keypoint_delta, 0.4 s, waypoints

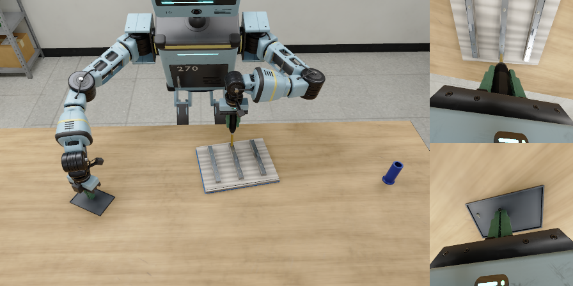R -486 1096 742, 0 100 0, 91 0 -42, 2. L 78 943 993, 1 100 1, -100 1 -3, 29. Base. Camera 1871, 0 73 68, 100 0 0

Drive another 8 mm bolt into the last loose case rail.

R500498500504500498496500502 L500503499530500502472501501 B500500500
